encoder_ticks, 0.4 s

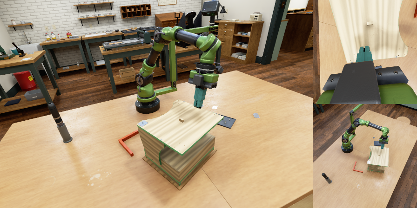R joints -33 29 -27 70 -31 95 46, 482 84 1015, 10 -24 -97, -90 -43 1, 3. Camera 957 -238 1350, -83 26 -50, 35 93 -9
1669,2383,1746,2844,1697,3133,2573,3

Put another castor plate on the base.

1683,2522,1758,2647,1700,3226,2587,0
